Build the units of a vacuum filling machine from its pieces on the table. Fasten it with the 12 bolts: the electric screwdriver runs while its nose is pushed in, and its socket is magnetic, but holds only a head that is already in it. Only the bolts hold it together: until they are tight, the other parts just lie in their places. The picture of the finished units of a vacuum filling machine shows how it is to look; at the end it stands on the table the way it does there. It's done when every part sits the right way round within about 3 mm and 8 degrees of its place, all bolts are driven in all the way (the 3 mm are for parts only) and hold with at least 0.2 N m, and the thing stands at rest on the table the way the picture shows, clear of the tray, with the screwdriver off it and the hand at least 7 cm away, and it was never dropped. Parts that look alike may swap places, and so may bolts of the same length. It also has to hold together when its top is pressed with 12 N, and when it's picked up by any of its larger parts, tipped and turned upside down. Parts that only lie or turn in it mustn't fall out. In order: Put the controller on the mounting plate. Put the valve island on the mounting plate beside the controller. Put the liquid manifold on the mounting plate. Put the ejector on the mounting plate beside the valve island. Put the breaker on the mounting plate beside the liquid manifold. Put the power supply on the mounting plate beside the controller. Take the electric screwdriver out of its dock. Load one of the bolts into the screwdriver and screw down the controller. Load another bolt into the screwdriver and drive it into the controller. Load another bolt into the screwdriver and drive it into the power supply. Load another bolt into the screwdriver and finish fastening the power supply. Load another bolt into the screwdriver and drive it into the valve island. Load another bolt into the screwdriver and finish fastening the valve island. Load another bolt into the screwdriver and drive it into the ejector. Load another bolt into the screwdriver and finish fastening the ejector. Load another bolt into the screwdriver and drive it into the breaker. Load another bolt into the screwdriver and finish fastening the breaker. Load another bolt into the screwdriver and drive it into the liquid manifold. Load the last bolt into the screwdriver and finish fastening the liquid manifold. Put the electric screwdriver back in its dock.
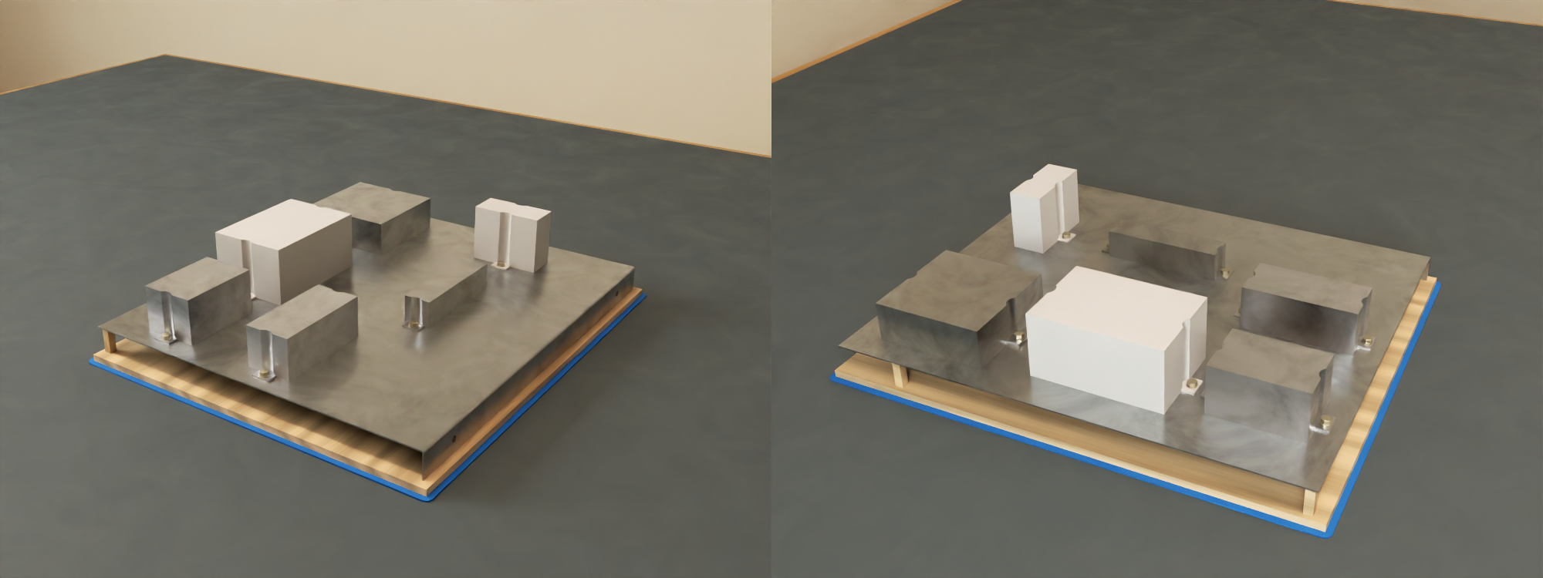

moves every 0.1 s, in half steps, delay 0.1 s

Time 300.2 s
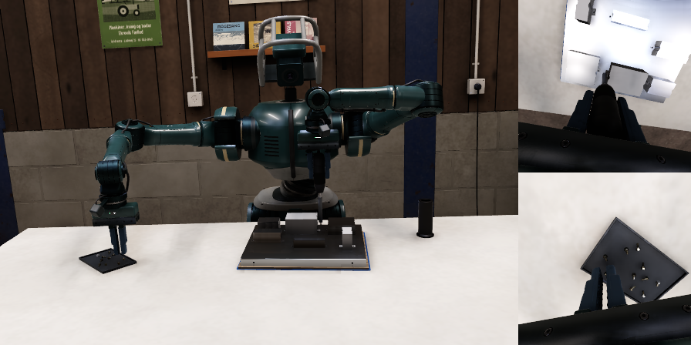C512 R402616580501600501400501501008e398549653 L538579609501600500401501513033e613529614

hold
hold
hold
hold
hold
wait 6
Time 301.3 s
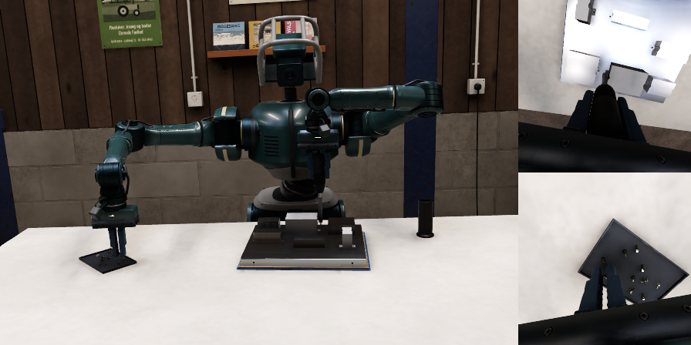C512 R402617580501600501400501501008e398549653 L538579609501600500401501513033e613529614

hold
hold
hold
hold
hold
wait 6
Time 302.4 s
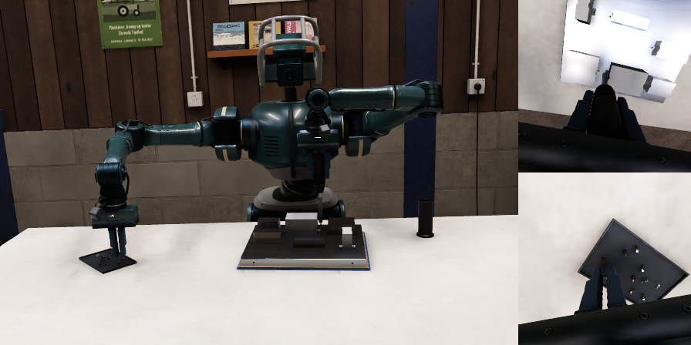C512 R402617580501600501400501501008e398549653 L538579609501600500401501513033e613529614

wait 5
L500500500
L498500501
L496504500
L494506501
L496508500
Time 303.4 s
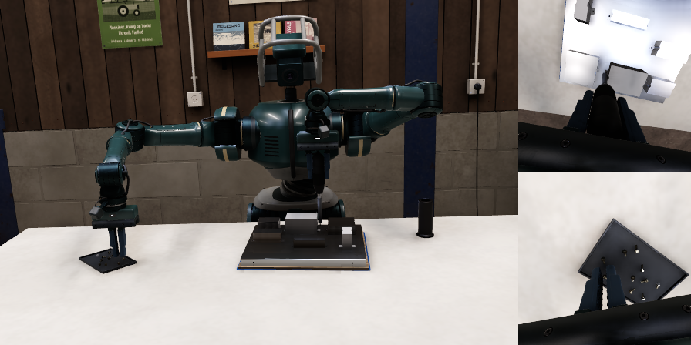C512 R402617580501600501400501501008e398549653 L538580609501600500401501513033e612529614

L497508502
L498508501
L498508501
L500506500
L499506498
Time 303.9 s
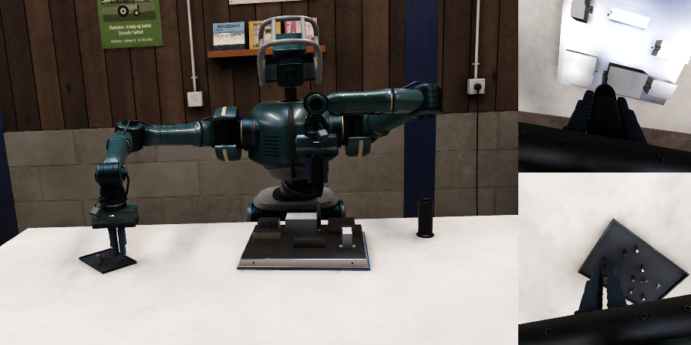C512 R402617580501600501400501501008e398549653 L537582609501600500401501512033e612530613

L499508498
L500508500
L500512500
L502514499
L500514500
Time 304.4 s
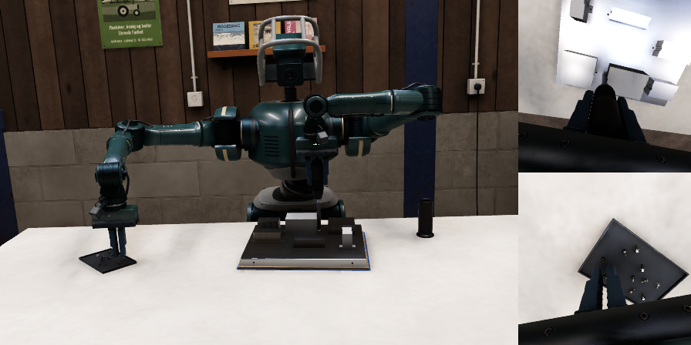C512 R402617580501600500400501501008e398549653 L537584609502600500401502512033e611531612

L500514500
L498514501
hold
L499516498
hold
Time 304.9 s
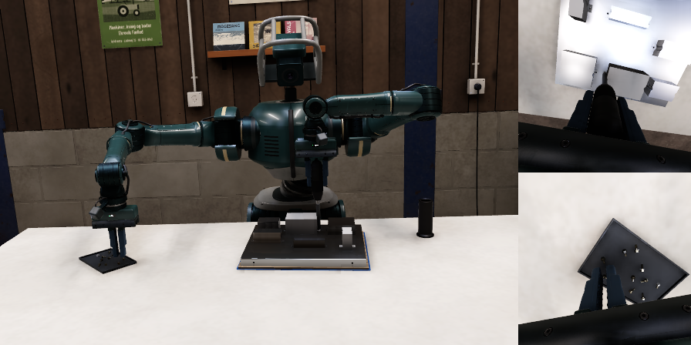C512 R402617580501600500400501501008e398549653 L537584609502600500401502513033e611531612

L500506500
L500506500498500501500
hold
hold
hold
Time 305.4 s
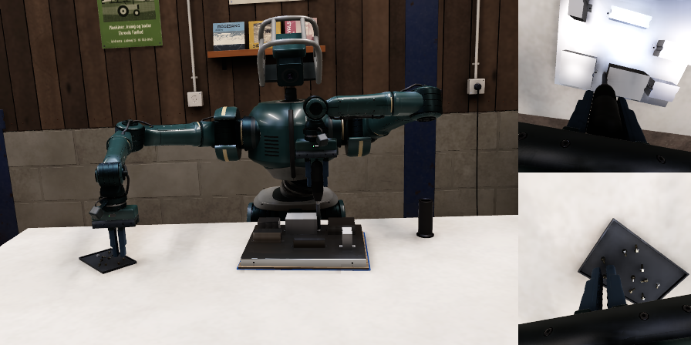C512 R402617580501600501400501501008e398549653 L537585609501600500401501512033e611532612

hold
hold
hold
hold
hold
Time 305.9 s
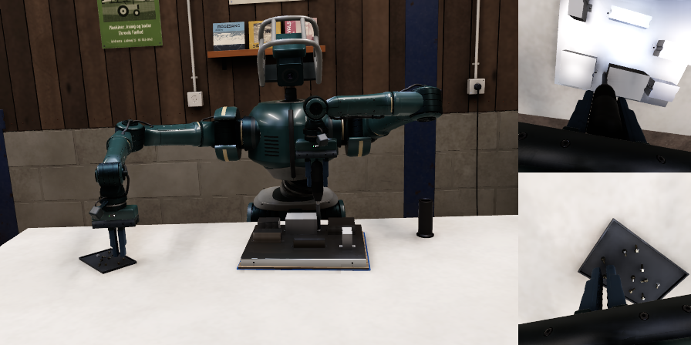C512 R402617580501600501400501501008e398549653 L537585609501600500401501512033e611532612

hold
hold
hold
hold
hold
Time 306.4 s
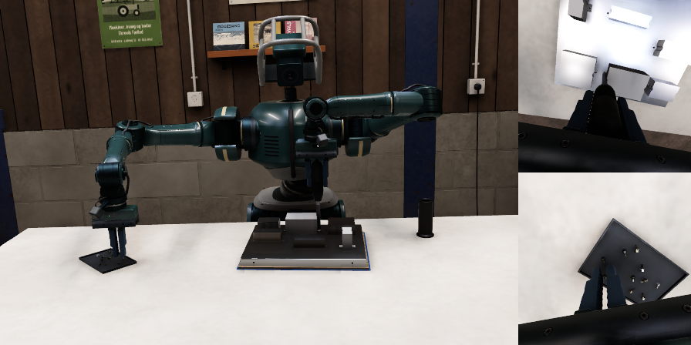C512 R402617580501600501400501501008e398549653 L537585609501600500401501512033e611532612

hold
hold
hold
hold
hold
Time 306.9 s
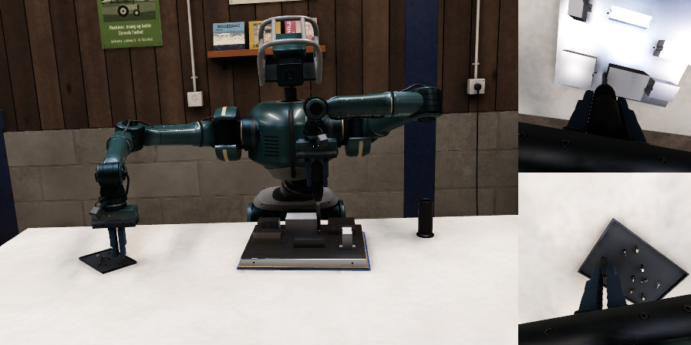C512 R402617580501600501400501501008e398549653 L537585609501600500401501512033e611532612

hold
hold
hold
hold
hold
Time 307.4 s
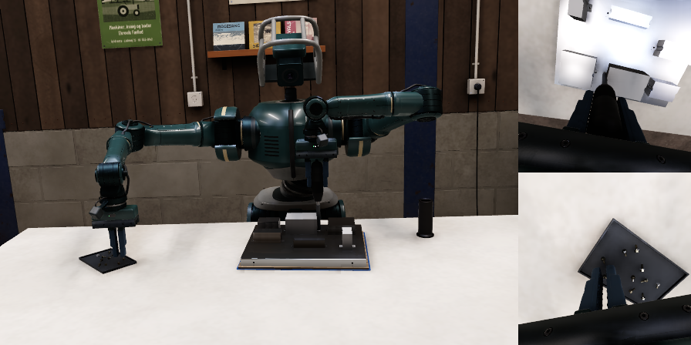C512 R402617580501600501400501501008e398549653 L537585609501600500401501512033e611532612

R500502500 L500506500
R500506500
R500510500 L500508500
R500516500
R499518498 L500508500
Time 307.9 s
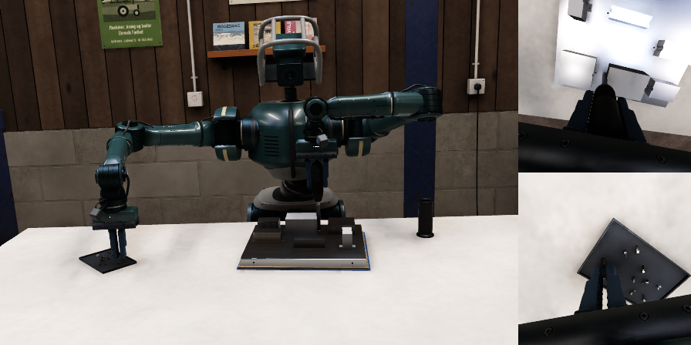C512 R402619580501600501400501501008e398550653 L537585609501600500401501512033e612532612

R499516498497498499500 L500508500
R500512500
R500508500500500500500 L500508500
R499506498
hold
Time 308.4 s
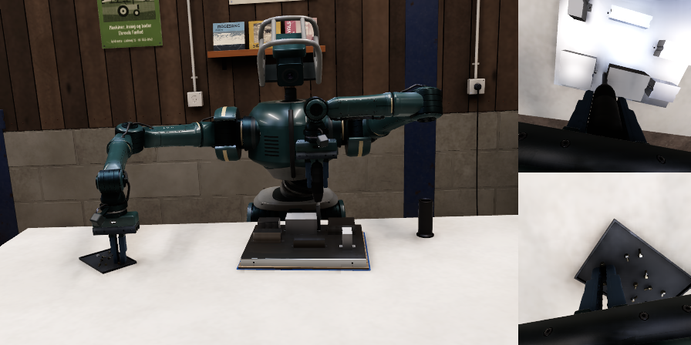C512 R402622580501600500400501501008e398551653 L537586609501600500401501512033e612532612

hold
R500500500500500500492 L499508498
hold
hold
hold
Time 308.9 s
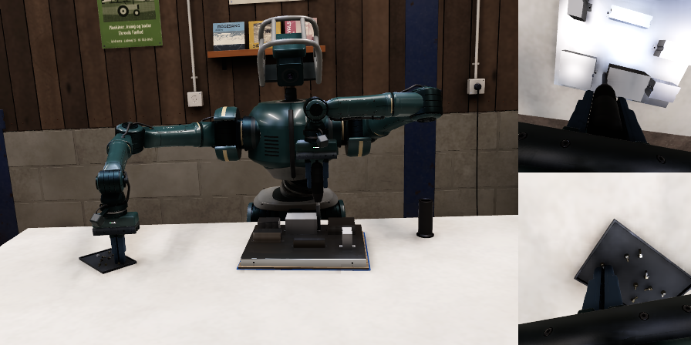C512 R402622580501600500400501501002e398551653 L537586609501600500401501512033e612532612

hold
hold
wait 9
R499498498 L500506500
R499490498 L500502500
R499480498 L500494500
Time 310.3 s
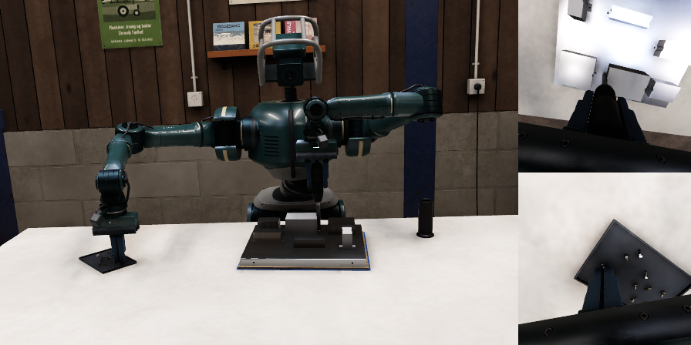C512 R402622580501600500400501501002e398551653 L537586609501600500401501512033e612532612

R498474501 L499486498
R498476501 L499478498
R499480498 L502462499
R500490500 L503460501e504478510
L504464500
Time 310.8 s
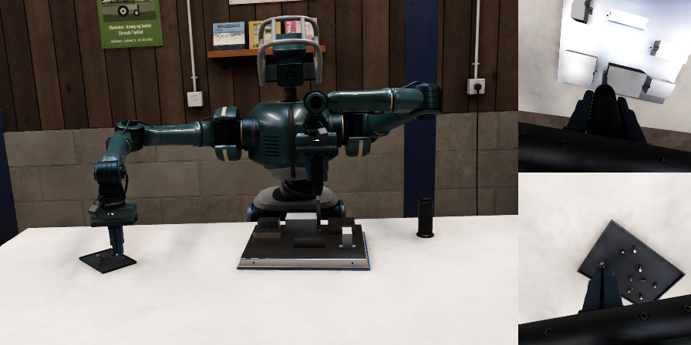C512 R401616580501600500400501501002e398549653 L537580609501600500401501513033e612530613

R500500500 L503472498
L502484499
L502494499
hold
hold
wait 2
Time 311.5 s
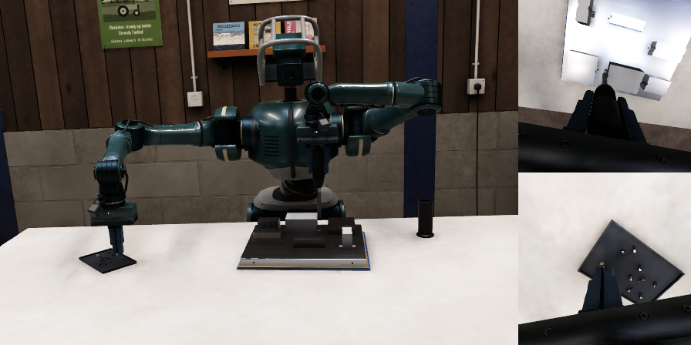C512 R402616580501600500400501501002e398549653 L538575609501600500401501512033e612527614

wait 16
R509500504500494496500 L501492502
R523498507501486490500 L499482503
R548494513502474480500 L489468502500498500500
R572488517500460469500 L475458497500494500500
R589484523497450462500 L454452493500488500500
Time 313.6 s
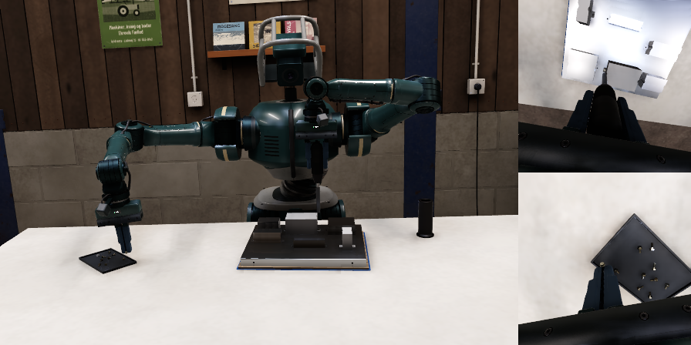C512 R409615581511599501402511486002e397550654 L536571609501600500401501511033e611526614

R596480526495446458500e495504508 L433452490500484500500e430462494
R598480526493446458500 L416454486500482500500
R598478526487448456500 L412458484500480500500
R598478526483450454500 L412460486498478501500
R599474523481452453500 L411458489498478501500
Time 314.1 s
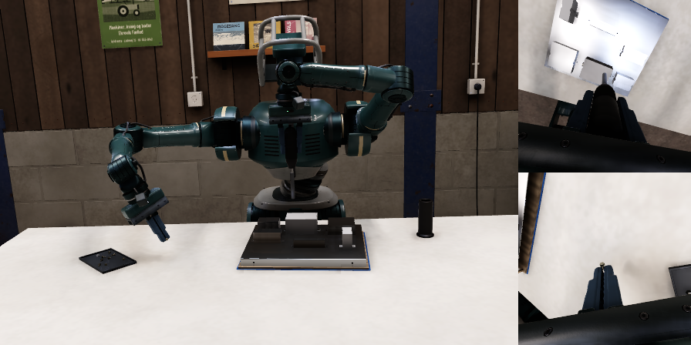C512 R434610588545589508430541442002e396552657 L517559605502600501400502495033e592518613

R601474522478454453500 L412456491498480501500e407472517
R601476522473456453500 L414460490498480501500
R598476522471460452500e501514497 L428474493499484503500
R595472521468462452500 L447492495501488502500
R594470522463466452500 L474504495
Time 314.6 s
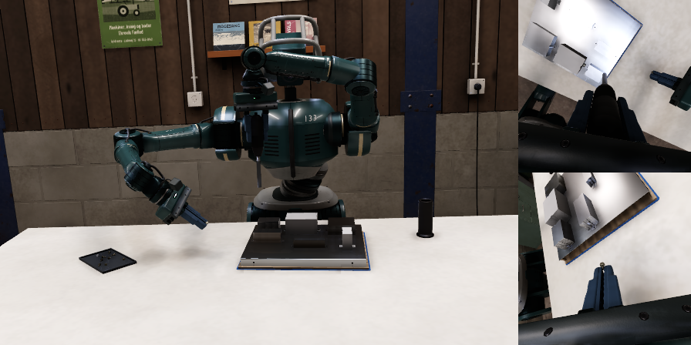C512 R457604593572568513475544414002e396556657 L497550604501600501402501479033e569512616

R595470524461470451500 L492508498
R592472523461474451500 L500502500498500501500
R588474525462478453500
R579482524467482462500 L500498500
R565490521476490473500e509520488
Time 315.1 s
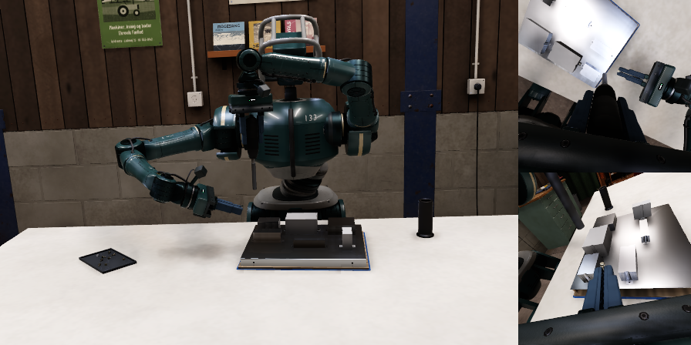C512 R482597599591537517513513402002e397564655 L493551603501600500403501477033e565512617

R544494515488494484500
R523498507496498493500
hold
hold
hold
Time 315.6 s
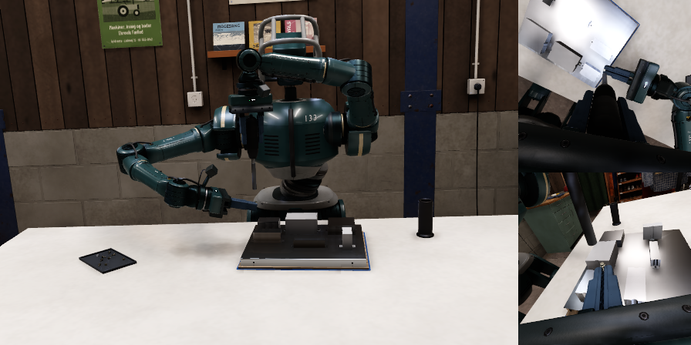C512 R492596602595527518519499402002e398567653 L493551603501600500403501477033e565513617

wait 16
R501496502
R501492502500498500500
R498482501498496501500
R494472501500494500500
R494468501500494500500
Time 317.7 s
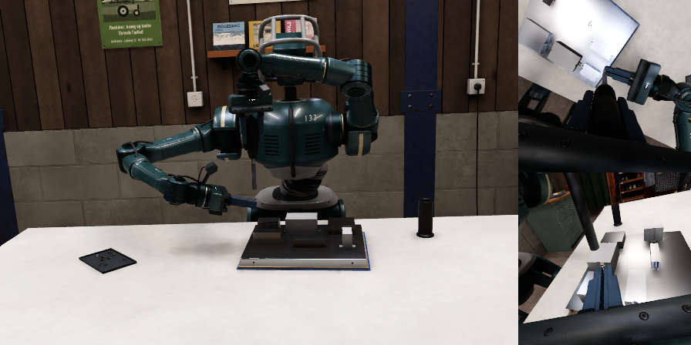C512 R492593602594527520521499402002e398566653 L493551603501600500403501477033e565513617

R498472501500496500500
R501480502
R502486499
R500492500500504500500
R501496502500508500500
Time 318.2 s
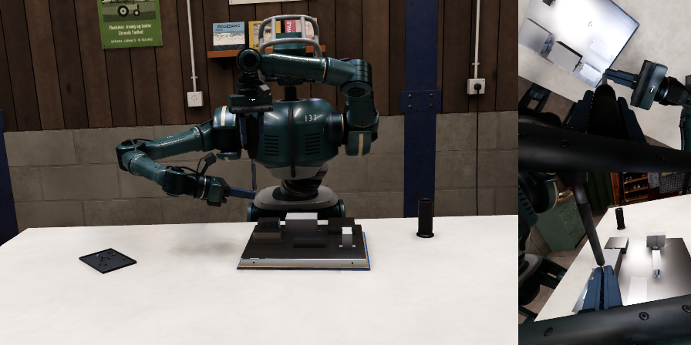C512 R491588602594527522523499403002e398564652 L493551603501600500403501477033e565513617

R501496502499512498500
R500498500499514498500
R498500501500510500500
hold
R500500500500498500500
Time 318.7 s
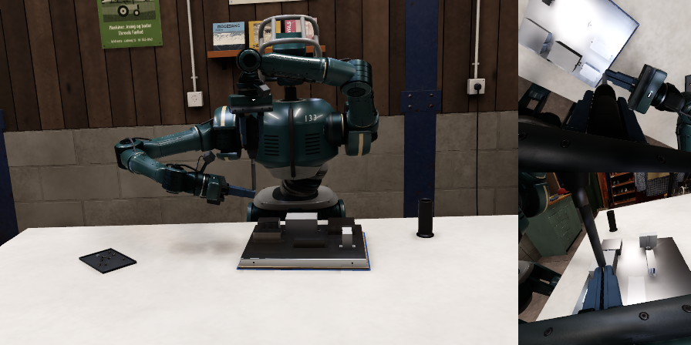C512 R491587603595527513514499401001e396564657 L493551603500600500403500477033e566513617

R502500499500492500500
R500498500500488500500
R501498502500486500500
R501498502500490500500
R501498502500494500500
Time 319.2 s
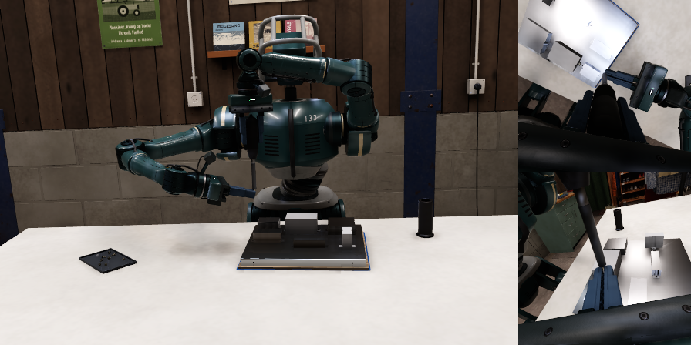C512 R492587603594527521522499403002e398564654 L493551603500600500403501477033e565512617

hold
hold
hold
R500500500
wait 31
R500500500500500500515
R500500500500500500507
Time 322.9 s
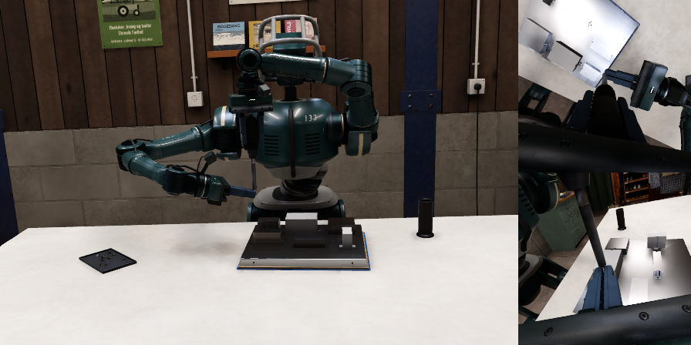C512 R492587603594527523524499403002e398564652 L493551603500600500403501477033e565513617

hold
hold
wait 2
R500502500 L502496499
R493508500502500503500 L504490500
R478516499508504509500 L513486502500502500500
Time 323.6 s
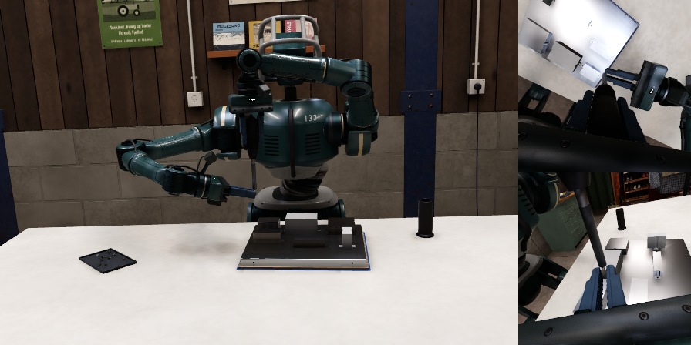C512 R492587603594527523524499403008e398565652 L493551603501600500403501477033e565513617

R453522496518508522500 L529494505500506500500
R429528492529514532503e486474523 L549508507500512500500
R410530492533518538503 L571526505500516500500
R404528493535522542500 L583538505502516499500e589516485
R404528493536524543497 L584540507502518499500
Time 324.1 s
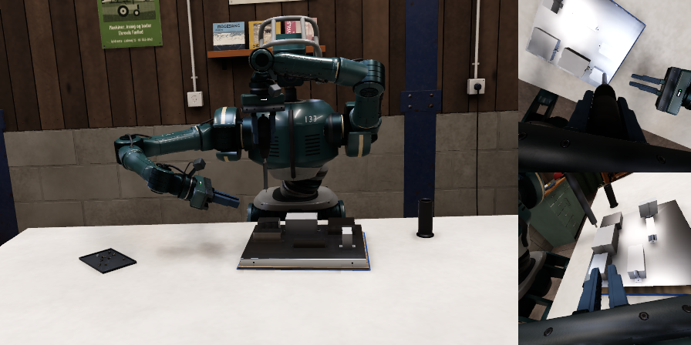C512 R480593602589540521515518403011e396560657 L501552604500600500401500483033e576514615

R404528493535528544500 L582540508502518499500
R407528494532530544500 L581540509500518500500
R407526494531532542500 L585540511499518498500
R407522494528534541500 L582538511499518498500e581526509
R404520493525536541500 L575538510502516499500
